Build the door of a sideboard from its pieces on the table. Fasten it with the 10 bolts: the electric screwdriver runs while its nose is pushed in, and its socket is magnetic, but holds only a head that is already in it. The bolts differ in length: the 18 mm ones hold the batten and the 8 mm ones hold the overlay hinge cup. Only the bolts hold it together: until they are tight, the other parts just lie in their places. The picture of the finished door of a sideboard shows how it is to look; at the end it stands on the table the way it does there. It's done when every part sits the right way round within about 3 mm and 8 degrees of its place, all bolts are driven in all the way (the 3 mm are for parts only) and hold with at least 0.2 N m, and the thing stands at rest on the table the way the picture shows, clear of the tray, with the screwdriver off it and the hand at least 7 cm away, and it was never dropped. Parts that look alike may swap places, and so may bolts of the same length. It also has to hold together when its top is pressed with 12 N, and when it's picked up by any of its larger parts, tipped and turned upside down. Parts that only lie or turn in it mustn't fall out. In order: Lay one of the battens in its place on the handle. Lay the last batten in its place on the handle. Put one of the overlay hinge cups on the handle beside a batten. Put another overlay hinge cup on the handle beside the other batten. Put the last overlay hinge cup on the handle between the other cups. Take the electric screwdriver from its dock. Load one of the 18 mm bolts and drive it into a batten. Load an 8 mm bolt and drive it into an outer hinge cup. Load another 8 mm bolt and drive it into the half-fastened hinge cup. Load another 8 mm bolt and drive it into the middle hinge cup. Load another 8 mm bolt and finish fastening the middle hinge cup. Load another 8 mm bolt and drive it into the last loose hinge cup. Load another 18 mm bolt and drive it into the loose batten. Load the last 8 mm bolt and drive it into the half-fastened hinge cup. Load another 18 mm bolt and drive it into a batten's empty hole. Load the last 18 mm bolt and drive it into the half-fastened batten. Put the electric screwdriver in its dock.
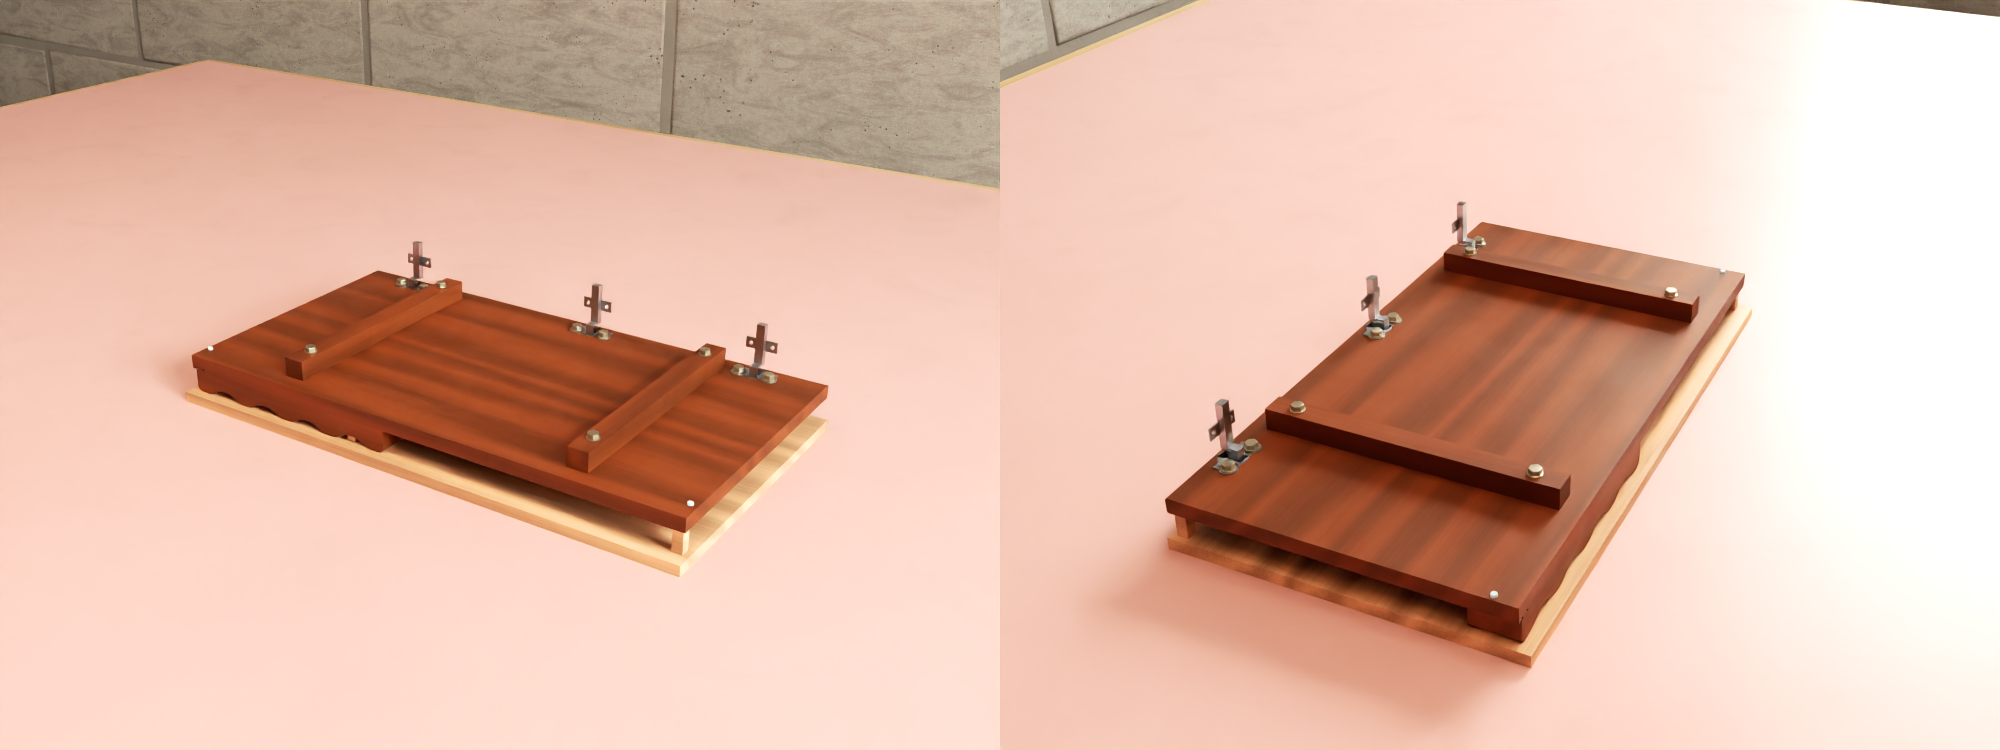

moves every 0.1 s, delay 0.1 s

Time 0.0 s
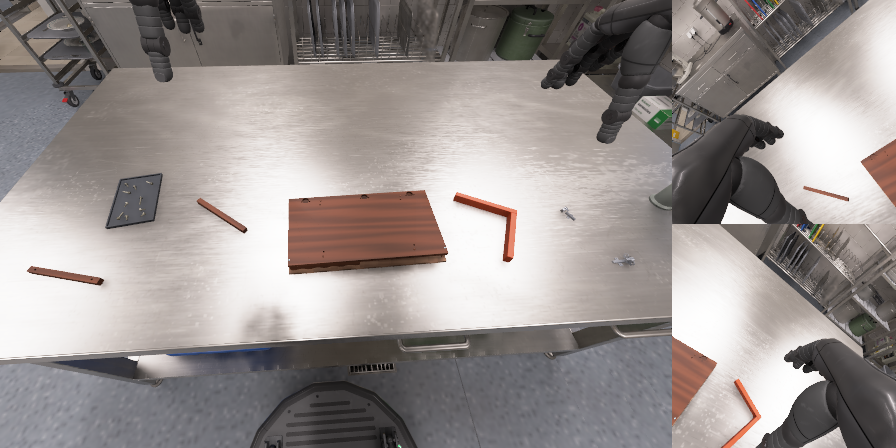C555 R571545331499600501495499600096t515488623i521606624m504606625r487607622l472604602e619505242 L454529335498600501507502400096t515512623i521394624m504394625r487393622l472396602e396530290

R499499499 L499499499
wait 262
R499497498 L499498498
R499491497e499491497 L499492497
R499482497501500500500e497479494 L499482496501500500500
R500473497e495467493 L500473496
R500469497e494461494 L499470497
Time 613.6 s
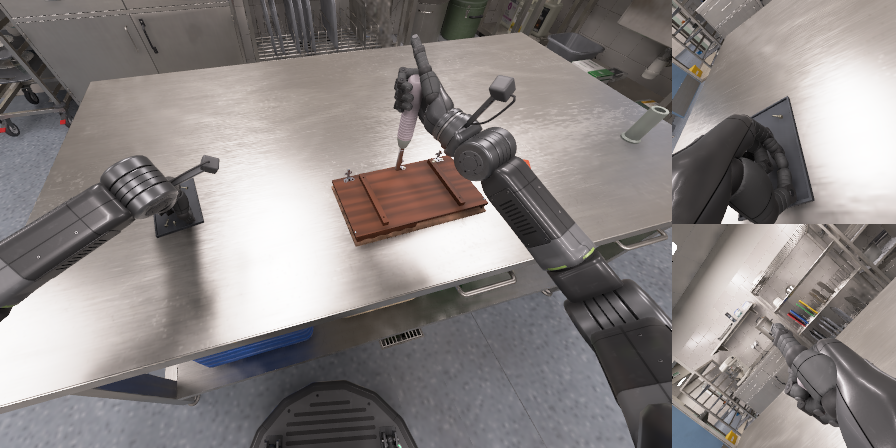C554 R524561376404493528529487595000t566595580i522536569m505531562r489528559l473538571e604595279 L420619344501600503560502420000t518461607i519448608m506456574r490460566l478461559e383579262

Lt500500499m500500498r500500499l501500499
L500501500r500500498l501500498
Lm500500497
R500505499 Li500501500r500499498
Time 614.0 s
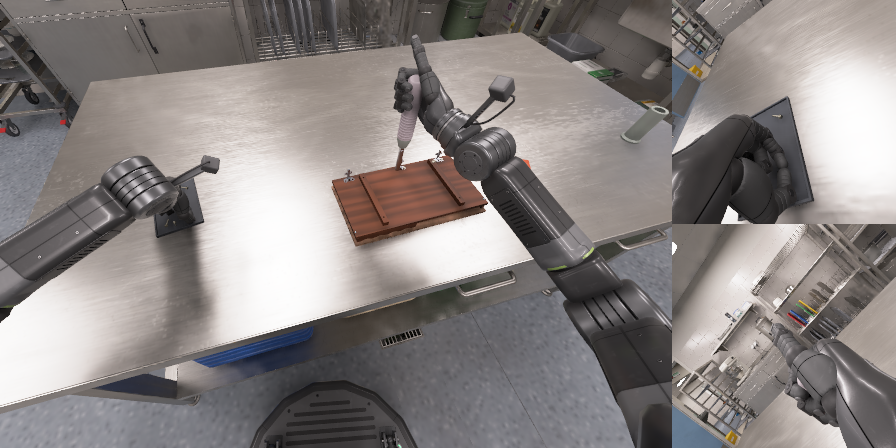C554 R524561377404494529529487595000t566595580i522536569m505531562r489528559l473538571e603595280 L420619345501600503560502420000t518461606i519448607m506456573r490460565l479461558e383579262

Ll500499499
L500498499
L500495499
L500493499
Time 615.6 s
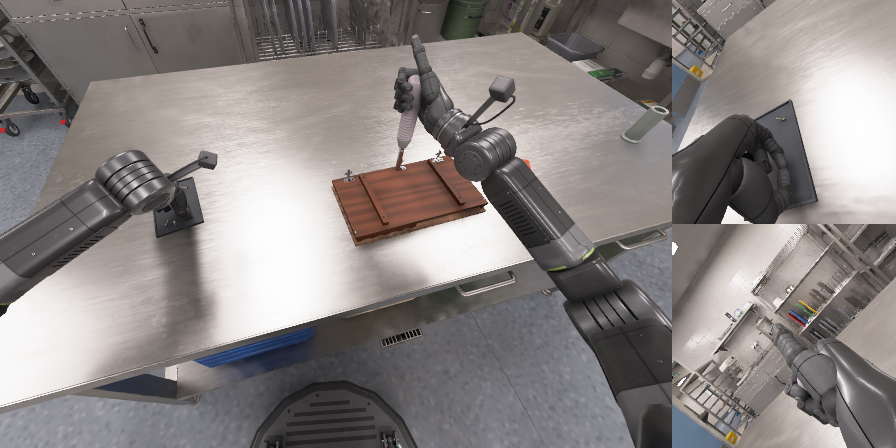C554 R524561376404493528529486595000t566594580i522536569m505531562r489528559l473538571e604595279 L420617344501600503560502420000t518461606i519448608m506456571r490459563l479460557e383578262

hold
hold
hold
hold
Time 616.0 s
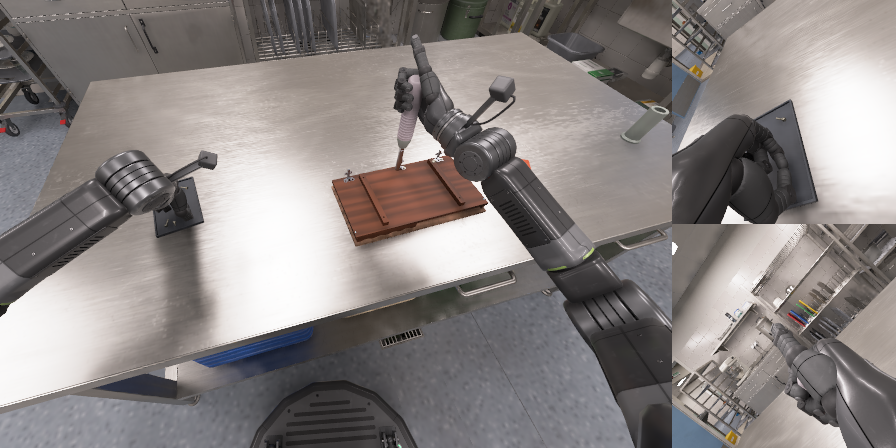C554 R524561376404493528529487595000t566594580i522536569m505531562r489528559l473538571e604595279 L420617344501600503560502420000t518461606i519448608m506456571r490459563l479460557e383578262

hold
hold
hold
L501497500
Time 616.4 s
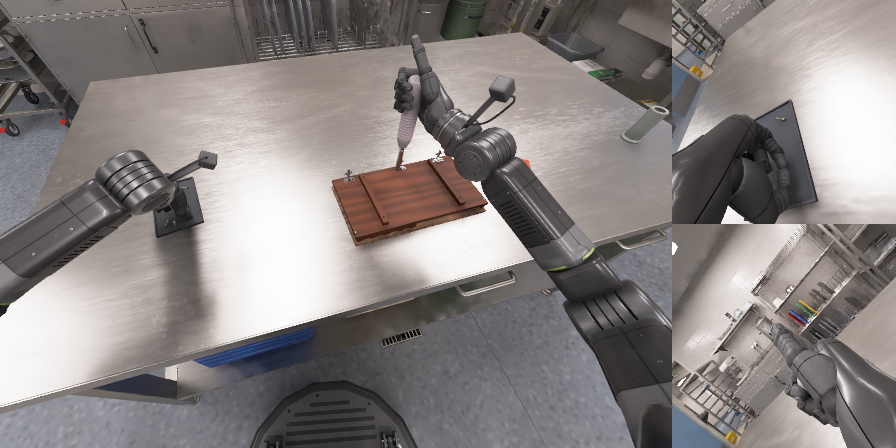C554 R524561376404493528529487595000t566594580i522536569m505531562r489528559l473538571e603595279 L420617344501600503560502420000t518461606i519448608m506456571r490459563l479460557e383578262

L502492500501501500500
L502488501503504501500
L503487502506507502500
L503487503509510503500
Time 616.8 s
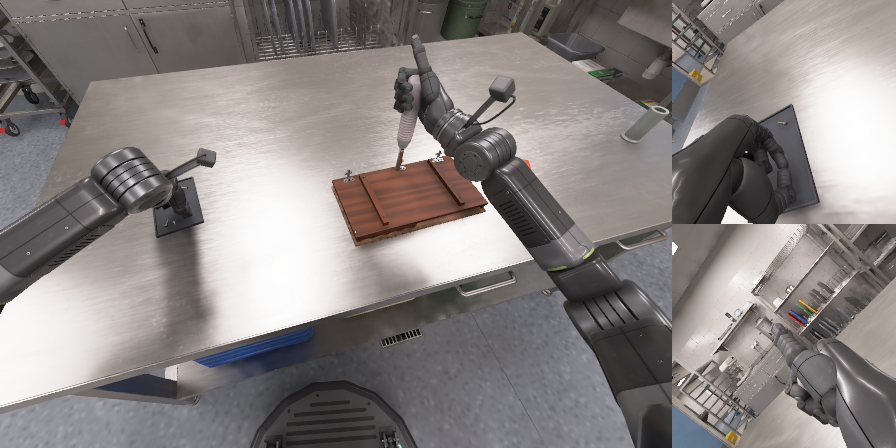C554 R524561376404493528529487595000t566594580i522536569m505531562r489528559l473538571e603595279 L421614345500600506558505419000t518461606i519448608m506456571r490459563l479460557e382578262

L505487504510512503500
L505487504512514504500
L506487505512515504500
L505487504513516505500
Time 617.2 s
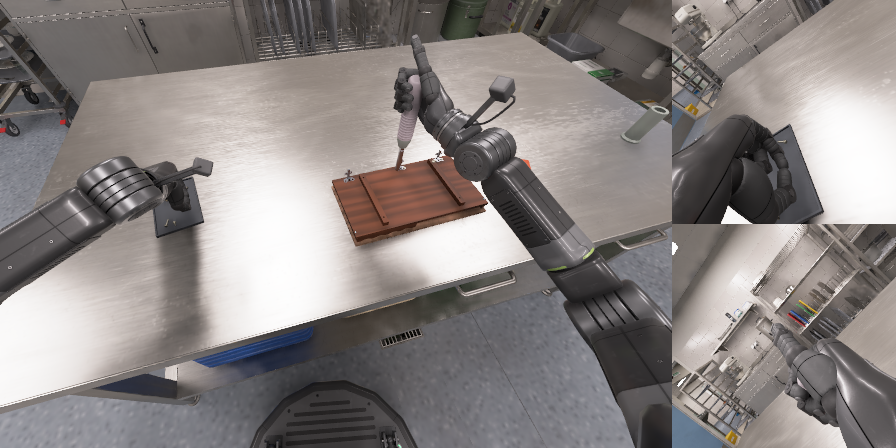C554 R524561376404493528529486595000t566594580i522536569m505531562r489528559l473538571e604595279 L423609347497598520543519412000t518461606i519448608m506456571r490459563l479460557e380576258

L506487504513516506500
L506487502512516506500
L507487502512516507500
L507487501512516507500
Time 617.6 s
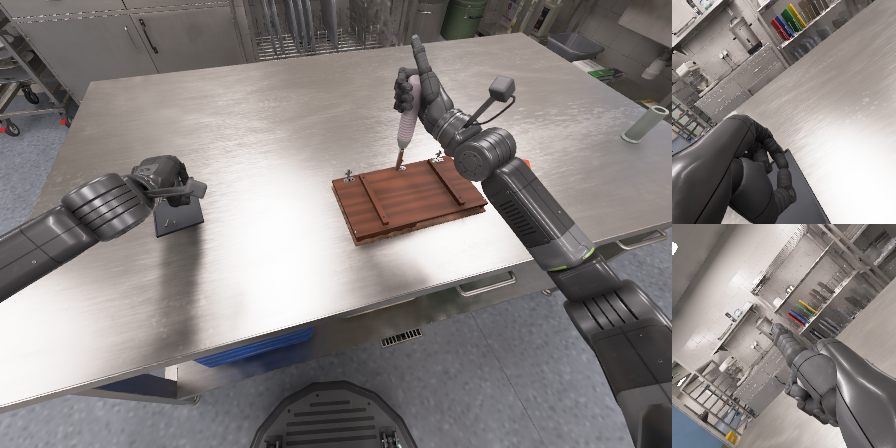C554 R524561376404494528529486595000t566594580i522536569m505531562r489528559l473538571e604595279 L425604349496593536521536409000t518461606i519448608m506456571r490459563l479460557e376575253

L507489501512516507500
L507489500511515508500e492491488
L507490500511515508500
R501503500 L507490500511516508500
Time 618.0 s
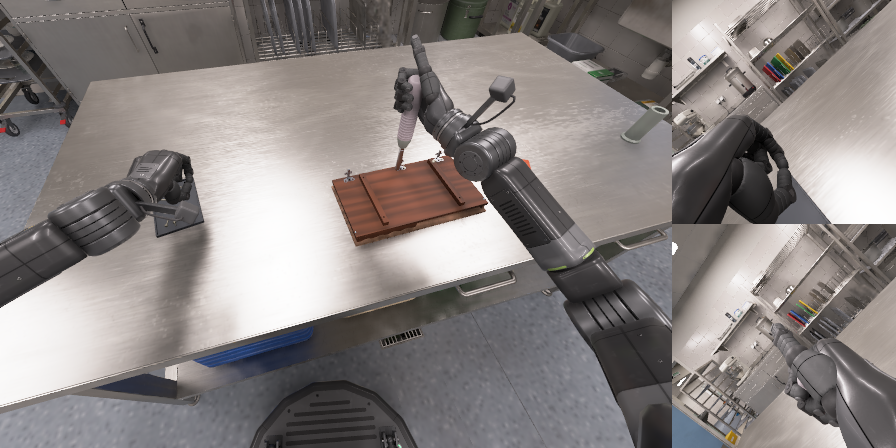C554 R524561376404494528529486595000t566594580i522536569m505531562r489528559l473538571e604595279 L428599350495586551497551414000t518461606i519448608m506456571r490459563l479460557e373572248

R502499499 L507491499511516508500
R503497493503500502500 L506492498511515509500
R504498482510500503500 L507493497511515509500
R505500471516500503500 L507493496511516509500
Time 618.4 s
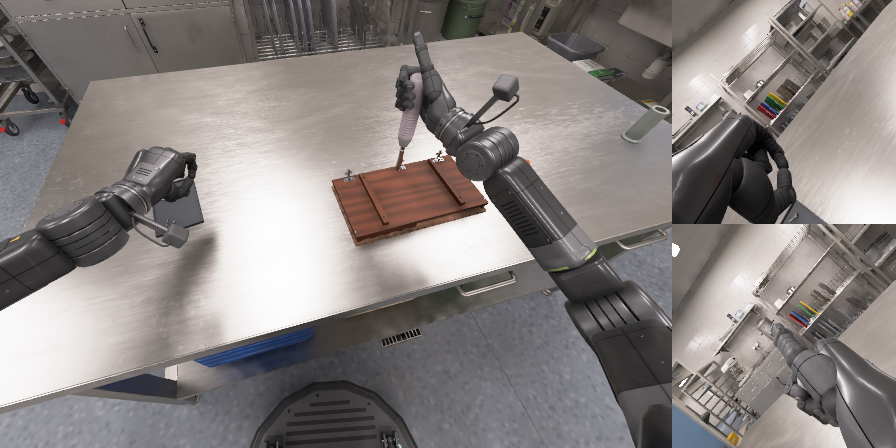C554 R524560375404492528529485594000t566594580i522536569m505531562r489528559l473538571e604595279 L431595350498577564473561425000t518461606i519448608m506456571r490459563l479460557e371569243

R505502466518500503500 L507494495510516509500
R505504465519499503500 L507495495510515510500
R505507465519499503500 L508495496510515510500i500501499
R505506470516500503500 L508496495510516510500
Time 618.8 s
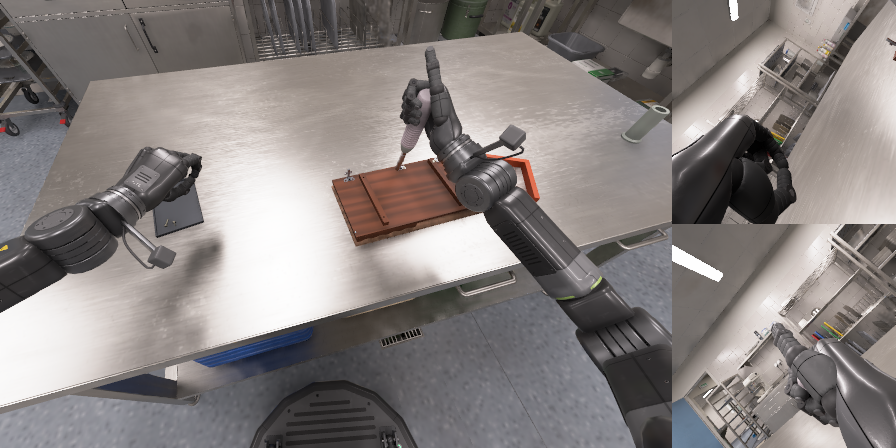C554 R527560360405481524530461587000t566594580i522535569m505531562r489528559l473538571e609600268 L435593348504566575448565445000t518461606i519448608m506456571r490459563l479460557e370568239

R503502483509500502500 L506497494509516510500
R501496494 L506498494509515509500
R500488499 L506498494509515509500
R500480502498500500500 L507499492509516510500
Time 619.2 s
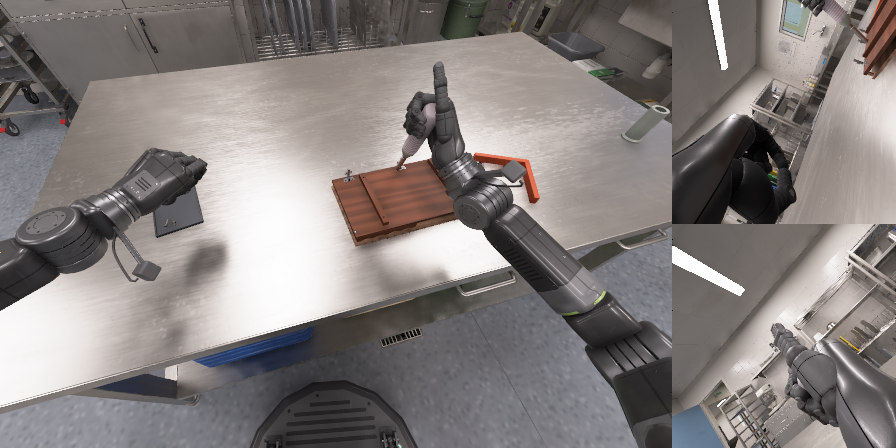C555 R527560356405477523531455584000t566595580i522535569m505531562r489528559l473538571e610601266 L438592346511559580432563463000t518461606i519448607m506456571r490459563l479460557e369568237

R499472507495500499500 L506500492509516510500
R493468509493498499500 L506501491509516510500
R481470504492493501500 L506501491509516510500
R467476495493488503500 L505501490508517510500
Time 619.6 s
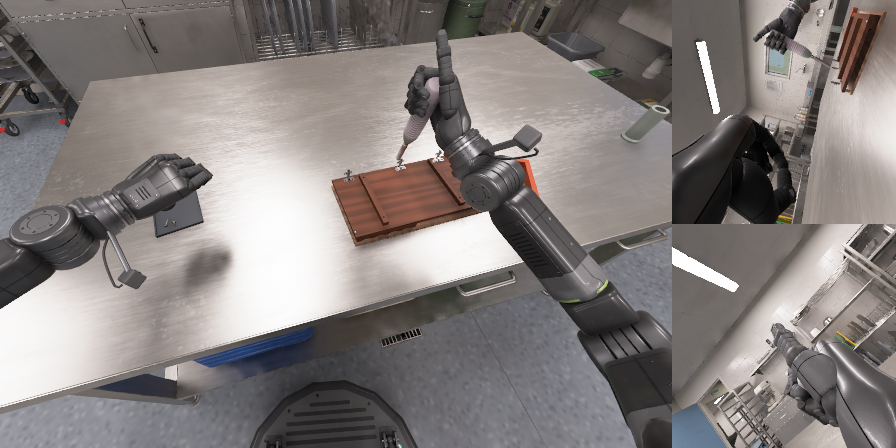C554 R525550359405479522529461587000t566595580i522535569m505531562r489528559l473538571e608600269 L441592343521551584418556487000t518461606i519448607m506456571r490459563l479460557e370571235

R456487484496484505500 L504502490508517509500
R450494477498482506500 L504503489508517509500
R450498474499481507500 L505504489507517509500
R451498473499481507500r499503495 L504504489507517510500
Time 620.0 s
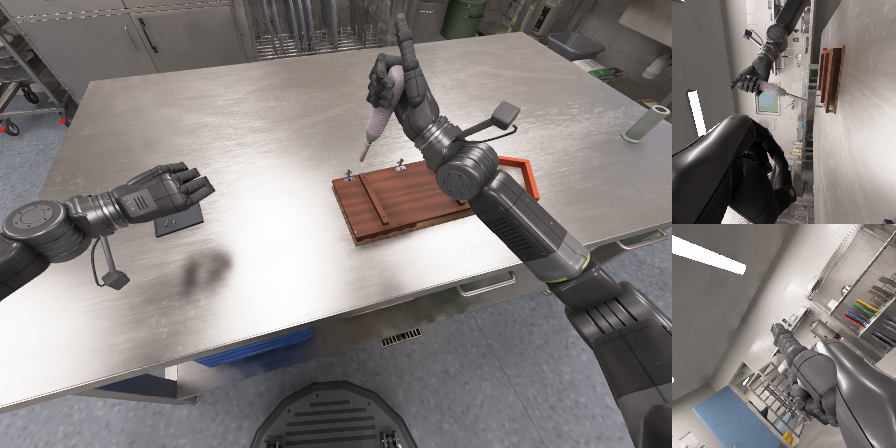C555 R508546352404472503512468594000t566595580i522535569m505531562r489528559l473538571e604596278 L443594339534545582411545512000t518461606i519448607m506456571r490459563l479460557e370572235

R451499473499481506500 L504505488507517510500
R450499472499480505500 L503506488506517509500
R449499472499480505500 L502507488506518509500
R449499472499480504500 L501507487506518509500
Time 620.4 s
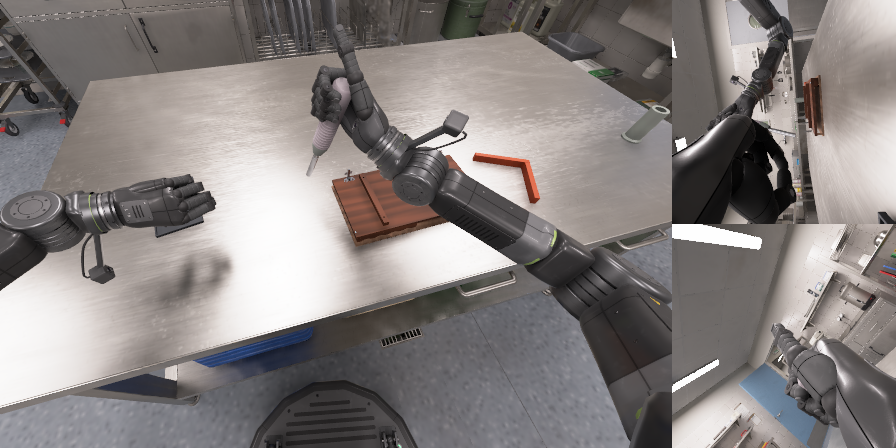C555 R488545341410463478490470595000t566595580i522535569m505531562r489528559l473537571e599589288 L445596334547543577412531536000t518461606i519448607m506456571r490459563l479460557e371572238

R448500472500480504500 L501507486505518509500
R451499475500481503500 L500508486504518508500
R454499476500483503500 L500509486504519508500
R462502480500486502500l500500496 L499510486504519508500
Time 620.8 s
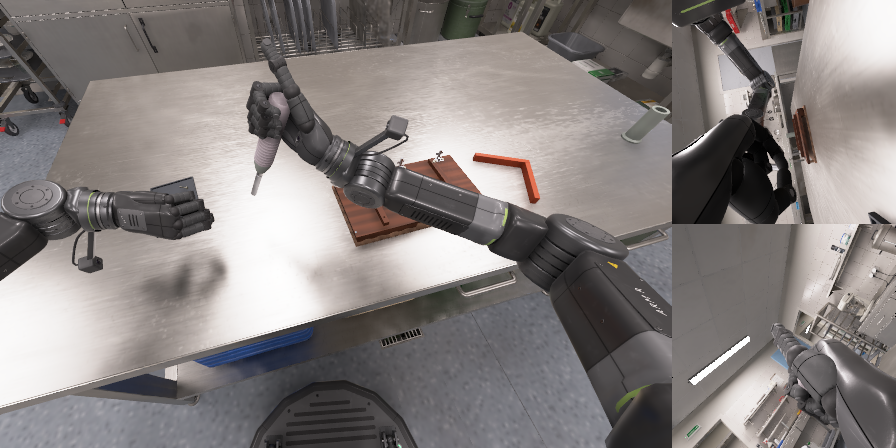C555 R469546330421458456467470589000t566595580i522535569m505531562r489528559l473537571e586583299 L445600328560544567421518559000t518461606i519448607m506456571r490459563l479460557e372573241

R473510484501490502500 L499509486503519508500
R485516489501494501500r500503495 L498509486503519508500
R494518494i500502494 L498510486502519507500
R499516497 L497509486501518506500
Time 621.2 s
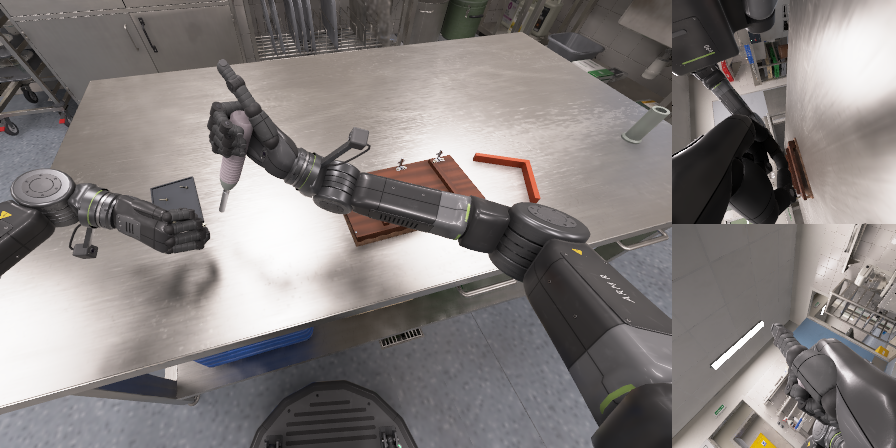C555 R460554322427456448458468585000t566595580i522535569m505531562r489528558l473537570e576585299 L445608320572548550439507579000t518461606i519448607m506456571r490459563l479460557e374578246

R501511498r500503495 L497509487500517506500
R501506498 L496509489500515505500
L497508490500513504500
L497507492499511503500
